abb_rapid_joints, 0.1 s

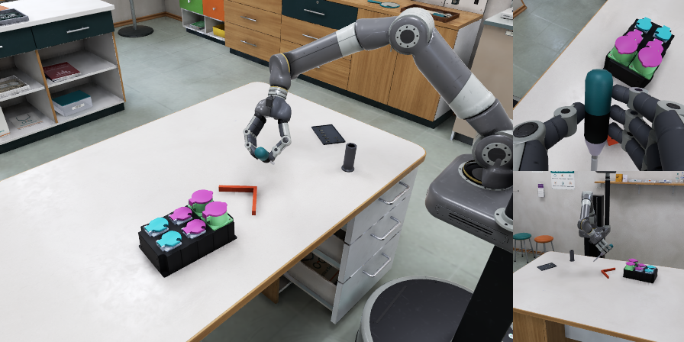R joints -15 41 0 79 19 85 -52, 613 334 195, -25 61 -75, 92 39 1, 29, tips 0 -29 176, 30 24 177, 0 24 178, -30 24 178. Torso joints 680. Base. Camera -129 1197 915, 55 -61 -57, -74 -67 1
MoveAbsJ [-15.2,41.4,-0.4,79.3,18.8,85.5,-52.2], vmax, fine, tool0;
g_MoveTo 29.4;
Set_thumb [0.0,-28.5,175.5];
Set_index [30.3,24.2,177.4];
Set_middle [0.0,24.2,178.0];
Set_ring [-30.3,24.0,178.0];
Set_torso [680.1];
Set_base [0.0,0.0,0.0];

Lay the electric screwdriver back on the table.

MoveAbsJ [-17.4,41.9,-2.3,79.2,9.3,84.3,-55.0], vmax, fine, tool0;
g_MoveTo 14.4;
Set_thumb [0.0,-5.4,167.5];
Set_index [30.3,10.7,172.8];
Set_middle [0.0,9.7,173.5];
Set_ring [-30.3,8.8,172.7];
